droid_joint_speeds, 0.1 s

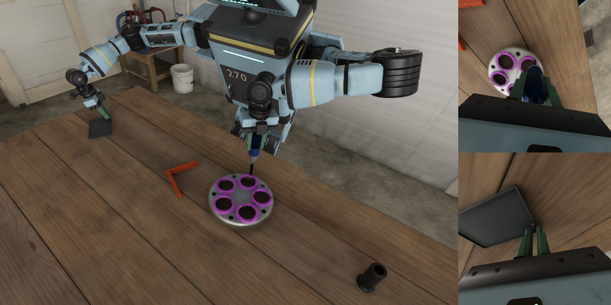R joints 102 69 -98 62 -73 84 34, 431 -573 22, -24 22 -95, -70 -72 1, 9. L joints 146 47 -119 131 -80 72 -57, 377 194 184, 0 0 -100, -71 71 0, 33. Torso joints 403. Base. Camera 962 459 713, -63 -39 -67, -56 83 4

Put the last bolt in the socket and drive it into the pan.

[0.18, 0.20, -0.07, 0.68, -0.66, -0.24, 0.62, 0.91, -0.01, -0.01, 0.00, -0.01, 0.00, 0.00, 0.00, 1.00, 0.000, 0.000, 0.000, 0.00]
